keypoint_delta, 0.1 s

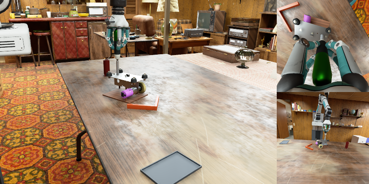R -101 198 1178, -4 100 -4, -23 3 97, 22, tips 0 -27 147, 22 -5 147, 11 12 146, -6 12 145, -14 5 142. Base. Camera 437, 0 35 94, 100 0 0

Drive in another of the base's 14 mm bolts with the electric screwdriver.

R499506499497500514504499486t502522488i469496483m493492495r503482490l522502485
